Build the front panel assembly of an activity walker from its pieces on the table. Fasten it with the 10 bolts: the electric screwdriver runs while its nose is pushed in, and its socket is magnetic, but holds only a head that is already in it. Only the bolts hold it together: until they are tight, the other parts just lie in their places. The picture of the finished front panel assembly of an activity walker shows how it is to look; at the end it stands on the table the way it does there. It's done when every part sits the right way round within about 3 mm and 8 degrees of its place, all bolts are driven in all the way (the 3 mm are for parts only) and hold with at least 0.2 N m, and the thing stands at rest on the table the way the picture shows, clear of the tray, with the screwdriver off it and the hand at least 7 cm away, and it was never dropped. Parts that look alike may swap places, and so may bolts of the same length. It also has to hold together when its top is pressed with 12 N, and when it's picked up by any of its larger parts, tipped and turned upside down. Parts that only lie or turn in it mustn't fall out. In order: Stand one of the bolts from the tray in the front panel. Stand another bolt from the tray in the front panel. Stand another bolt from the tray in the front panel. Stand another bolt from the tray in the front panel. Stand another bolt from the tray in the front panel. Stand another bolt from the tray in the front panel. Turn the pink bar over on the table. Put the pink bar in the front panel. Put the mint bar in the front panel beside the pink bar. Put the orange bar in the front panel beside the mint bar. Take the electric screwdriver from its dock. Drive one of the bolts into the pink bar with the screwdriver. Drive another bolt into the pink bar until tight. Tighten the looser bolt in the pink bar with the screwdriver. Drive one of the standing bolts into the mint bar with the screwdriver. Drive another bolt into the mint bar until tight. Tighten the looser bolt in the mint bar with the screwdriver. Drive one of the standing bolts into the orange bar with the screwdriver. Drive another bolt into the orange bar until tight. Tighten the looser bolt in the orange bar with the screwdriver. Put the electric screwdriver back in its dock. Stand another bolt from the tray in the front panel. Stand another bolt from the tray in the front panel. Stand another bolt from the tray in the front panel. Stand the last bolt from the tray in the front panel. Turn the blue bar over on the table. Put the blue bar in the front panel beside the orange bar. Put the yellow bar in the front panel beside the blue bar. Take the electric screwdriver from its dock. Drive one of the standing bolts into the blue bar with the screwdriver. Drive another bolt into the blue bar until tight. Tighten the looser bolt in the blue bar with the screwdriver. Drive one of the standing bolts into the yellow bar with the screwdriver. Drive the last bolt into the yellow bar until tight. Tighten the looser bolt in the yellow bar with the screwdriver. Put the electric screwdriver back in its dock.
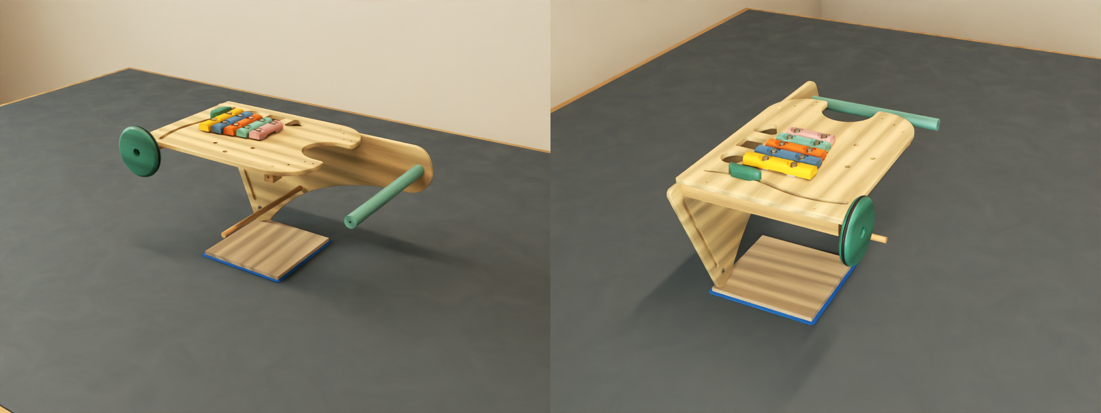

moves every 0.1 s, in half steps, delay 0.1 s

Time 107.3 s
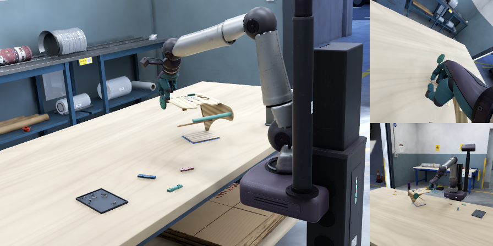C516 R479604679500600499471501596003t518534607i518560608m506543574r490540566l479539560e562530605

R463524371
R463532371
R465538374499502498500
R466542376
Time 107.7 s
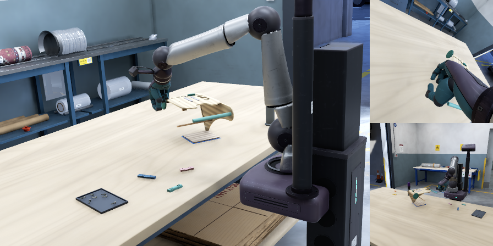C516 R473608660500600500472500596003t518534607i518560608m506543574r490540566l479539560e563530603

R467546378500504500500
R465548377
R463548378498504501500
R460544381
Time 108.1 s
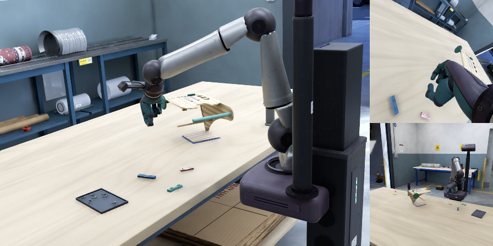C516 R466617636500600500474500597003t518534607i518560608m506543574r490540566l479539560e556531600

R461542382
R463542383500502500500
R466544383
R463546383500504500500
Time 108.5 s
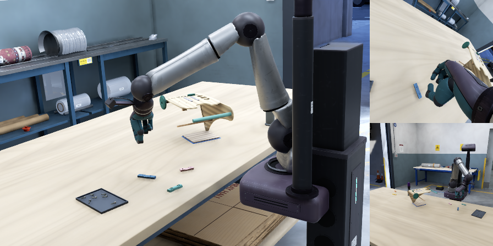C516 R458625615500600500475500597003t518534607i518560608m506543574r490540566l479539560e546534595

R463548383e431534469
R466548379
R468548379498502501500
R470546381498502501500
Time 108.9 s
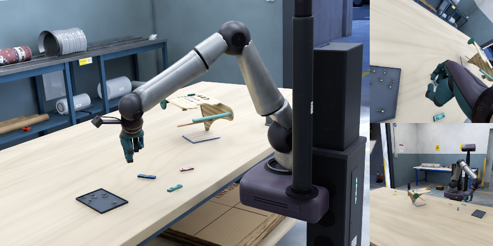C516 R452633595501600500477500597003t518534607i518560608m506543574r490540566l479539560e535540589

R471546390500504500500
R472546403
R480546427
R490548456
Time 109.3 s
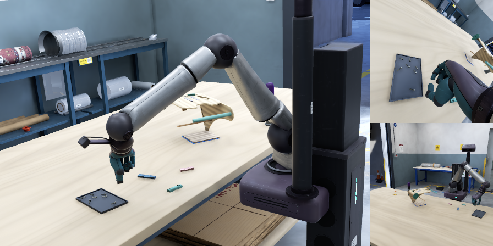C516 R447640578501600500479500598003t518534607i518560608m506543574r490540566l479539560e527547582

R497540481498500501500
R500526493
R501512497
hold
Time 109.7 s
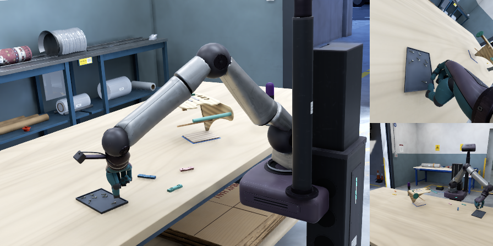C516 R445648572501600500479500598003t518534607i518560608m506543574r490540566l479539560e523551578

R503500501
hold
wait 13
R500502500
R498506501
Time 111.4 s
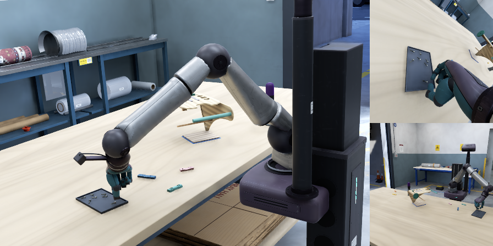C516 R445648572500600500479501598003t518534607i518560608m506543574r490540566l479539560e523551578

R497510502
R497512502500498500500
R496512501
R496510501
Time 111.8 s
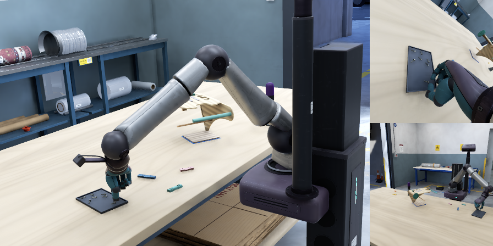C516 R444650572501600500479501598003t518534607i518560608m506543574r490540566l479539560e522552578

R494510502
R495512503500498500500
R497512502
R497510502
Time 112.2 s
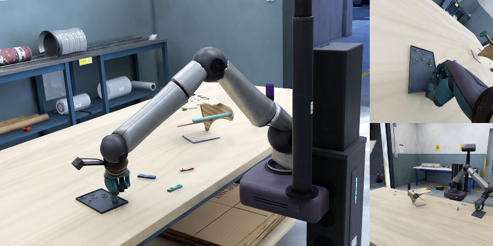C516 R443653572501600500478501597003t518534607i518560608m506543574r490540566l479539560e520554578

R500508500
R500506500
R502506499
R502504499
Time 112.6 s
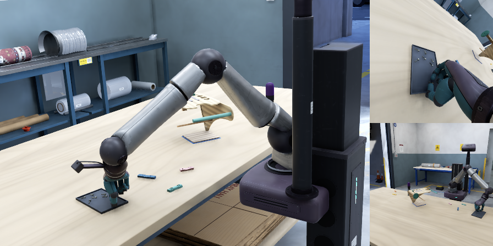C516 R443654573501600500477501597003t518534607i518560608m506543574r490540566l479539560e519555577

R502504499
R503506501
R503508501
R503498501
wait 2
Ri499499500
hold
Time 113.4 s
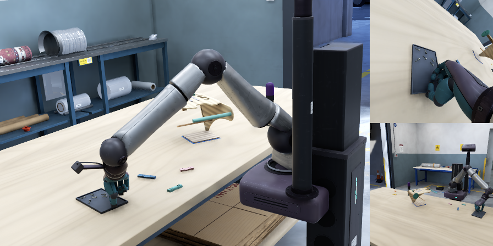C516 R442654572501600499477501597002t518534606i518559608m506543574r490540566l479539560e519555577

hold
Rt500504500i501495500
R503500501
Ri501495500
Rt500502500i500495500
Ri500496500
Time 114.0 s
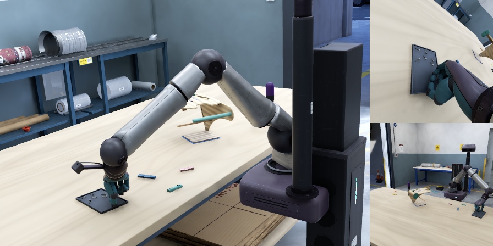C516 R442655573501600500477501597000t518538606i519554608m506543574r490540566l479539560e519555577

Rt500498500i500499500
Rt500502498i501496498m500500499r500500499l500500499
Rt500503498m500500498r500500498l500500498
Rt501504498i501495498m500500497r500500497
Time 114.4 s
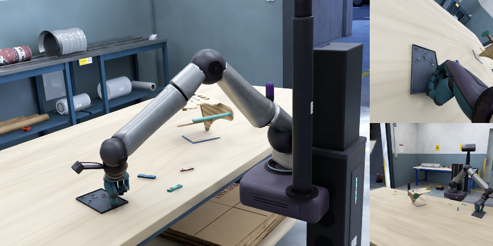C516 R443655572501600500477501597000t518538606i519551607m506543573r490540565l479539559e519555577

Rt501505498l500501498
Ri501495497m500500498r500501498l500501498
Rt501507497i501494497m500500498r500501498
R502496499i501493496m500500498l500500498
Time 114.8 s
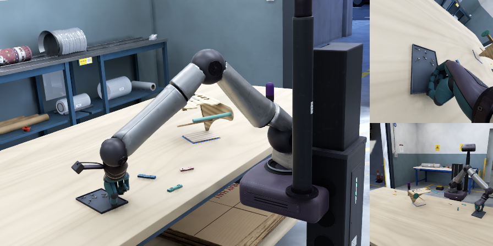C516 R443655573501600500477501597000t518538606i520551608m506543571r490540563l479540557e519555577

R502488499t500508496m500500498r500500498
R503476501i500492495
R504460502t501510495i498492495m500500499
R502460503i500491494m500501499r500501499l500501499
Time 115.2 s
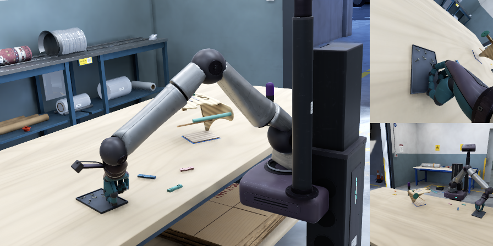C516 R443653572501600500477501597000t517539606i522550608m506543568r490541561l478540555e520554577

R501472502t503511494i502490493m500501499
Ri502489492m500500499r500501499
Rt503512493m500500499
R503496501i502488491r500500499l501500499
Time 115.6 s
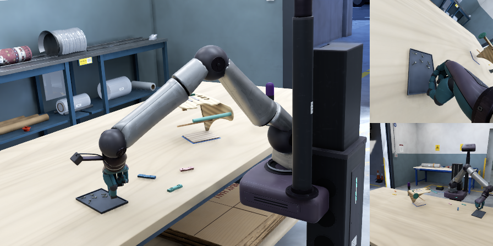C516 R442648573501600500477501597000t517539606i519551608m507544567r490542559l478541554e522552578

Rt503513492m500500498
Ri502487490r500500499
Rt503514492r499501499l500500499
Rt504515491i503486489r499501498
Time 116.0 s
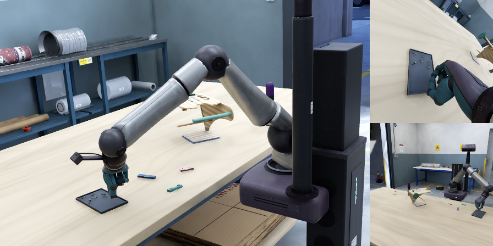C516 R443648573501600500477501597000t517539606i520551608m507544565r490542559l479541553e522552578

Rm500501499
Rt503516490i503485488l500501499
hold
Rt503517489m500500499
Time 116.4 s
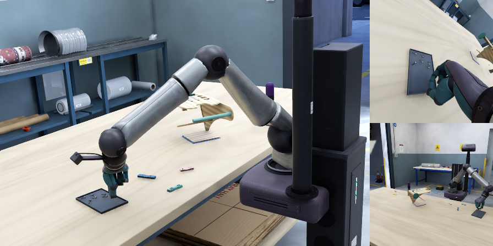C516 R443648573501600500477501597000t517539606i519551608m507545564r490543557l478541552e522552578

Ri504484487r500500499l500500499
Rm500500499
hold
Rr500501499
hold
R505480511502498499500
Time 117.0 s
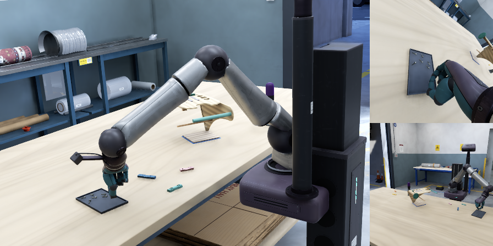C516 R443648573501600500477501597000t517539606i519551608m507545563r490543556l478542551e522552578

R509456525502496496500
R516430549502496492500
R522416569503494486500
R526408583503494483500
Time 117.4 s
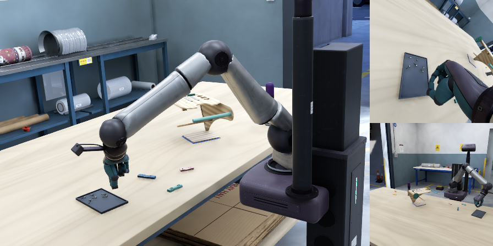C516 R444640578504600500475501597000t517539606i519551608m507545563r490543556l478542551e524549581

R528406587505494482500
R528406587507494481500
R526406586507494481500
R527406588507492481500
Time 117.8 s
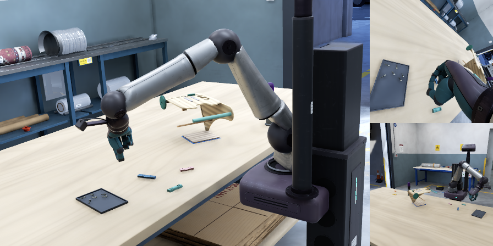C516 R449624593514599504472501596000t517539606i519551608m507545563r490543556l478542551e532543588

R527406592507492481500
R529406596507494481500
R527410599507494481500
R531416604507494481500
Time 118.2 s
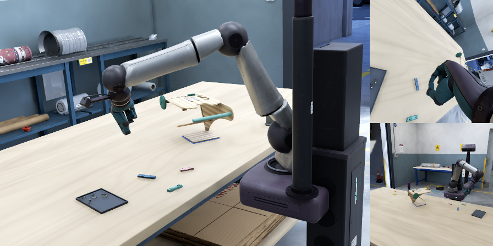C516 R454607611527596508467501594000t517539606i519551608m507545563r490543556l478542551e539538594

R532426611508492483500
R535442618508494483500
R534460624508494483500
R533478627507494481500
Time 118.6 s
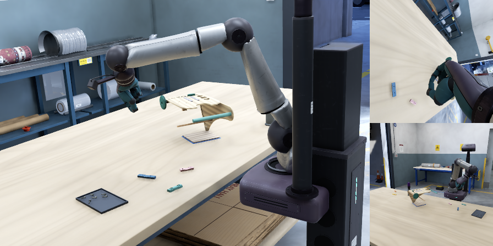C516 R459596628535593513464501593000t517539606i519551608m507545563r490543556l478542551e542536598

R536490627508492483500
R539496628509494485500
R538498626507494488500
R539496628504498492500
